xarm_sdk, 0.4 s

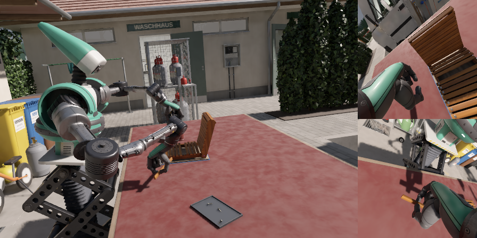R 369 -214 44, 4 -11 -99, -85 52 -9, 0, tips 17 36 106, 19 53 108, 6 45 63, -10 43 56, -22 42 51. L 495 201 150, -2 -2 -100, -100 1 2, 5, tips 18 -32 107, 18 -62 108, 6 -43 74, -10 -40 66, -21 -39 59. Base. Camera 359 -1144 481, 12 97 -22, 99 -14 -9
right.set_servo_cartesian([369.4, -213.8, 43.6, -174.8, -4.0, -121.9])
right.set_gripper_position(0)
right.move_thumb(17.4, 35.9, 105.8)
right.move_index(19.2, 53.0, 107.8)
right.move_middle(6.4, 44.9, 62.8)
right.move_ring(-10.0, 43.2, 55.8)
right.move_little(-21.6, 41.7, 51.2)
left.set_servo_cartesian([494.7, 200.6, 150.5, 178.8, -1.3, -90.4])
left.set_gripper_position(47)
left.move_thumb(17.5, -32.2, 106.6)
left.move_index(17.9, -61.8, 107.7)
left.move_middle(6.2, -43.3, 74.2)
left.move_ring(-9.6, -40.3, 65.5)
left.move_little(-21.5, -39.2, 59.5)
base.move(0.0, 0.0, 0.0)

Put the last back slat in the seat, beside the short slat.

right.set_servo_cartesian([388.3, -131.5, 81.1, -151.2, 5.4, -117.1])
right.set_gripper_position(4)
right.move_thumb(18.4, 39.9, 104.7)
right.move_index(20.0, 48.9, 105.5)
right.move_middle(6.4, 45.0, 62.7)
right.move_ring(-10.1, 43.5, 55.6)
right.move_little(-21.3, 41.4, 51.3)
left.set_servo_cartesian([493.7, 150.8, 205.6, 173.8, -2.9, -90.2])
left.set_gripper_position(113)
left.move_thumb(17.5, -27.2, 106.6)
left.move_index(17.9, -66.8, 107.7)
left.move_middle(5.7, -43.4, 73.7)
left.move_ring(-9.6, -39.9, 65.1)
left.move_little(-21.4, -39.2, 59.6)
base.move(0.1, 0.0, 0.0)
